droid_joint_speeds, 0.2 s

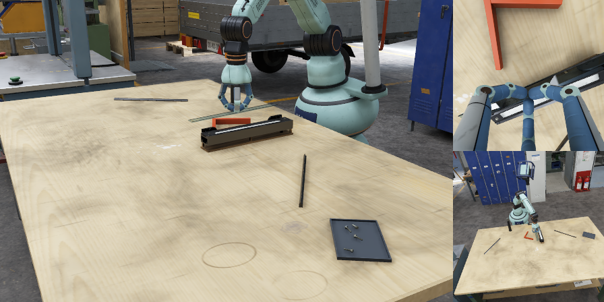R joints -27 28 88 -7 54 -95, 469 243 84, 1 0 -100, -58 82 0, 6, tips 0 -11 133, 8 5 133, -11 6 133. Torso joints 155. Base. Camera 1154 1549 489, -42 -84 -34, -89 45 -1

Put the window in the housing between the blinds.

[-0.26, 0.07, -0.06, -0.06, 0.02, 0.29, 1.00, 0.000, 0.000, 0.000, 0.000, 0.000, 0.000, 0.000, 0.000, 0.000, 0.000, 0.000, 0.000, 0.00]
